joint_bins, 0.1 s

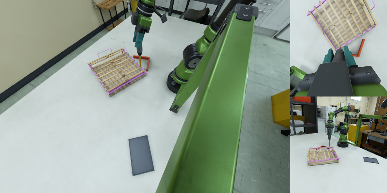R joints -26 -19 -21 129 -10 63 -59, 283 46 225, 23 23 -95, 69 -72 0, 35. Camera 12 444 528, 23 -41 -88, -87 -49 0

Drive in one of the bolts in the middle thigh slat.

123 130 123 125 128 134 109 0
